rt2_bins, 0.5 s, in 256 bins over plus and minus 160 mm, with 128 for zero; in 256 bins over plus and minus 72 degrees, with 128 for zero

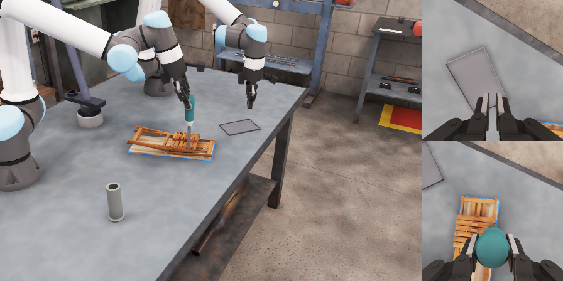R 483 -33 227, 30 15 -94, 44 -90 -1, 34. L 601 256 131, 0 0 -100, 48 -88 0, 8. Camera 1077 -1069 772, -38 78 -51, 89 45 3

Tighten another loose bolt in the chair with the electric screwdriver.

0 128 128 127 128 128 128 255 128 128 128 128 128 128 228
